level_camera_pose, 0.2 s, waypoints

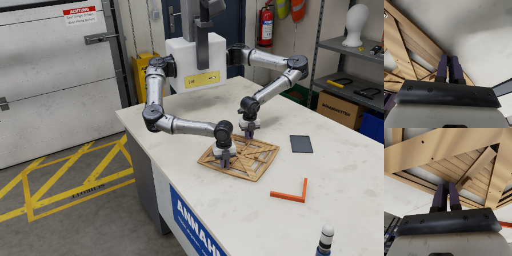R 91 870 1146, 0 100 0, 99 0 14, 10. L 237 870 1372, 0 100 0, 99 0 14, 9. Base. Camera 896, -3 51 86, 100 6 0
R523717537500600500599500514010 L559718593500600500599500514009 B500500500

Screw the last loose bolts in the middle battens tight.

R523717537500600500599500515010 L559717593500600500599500515010
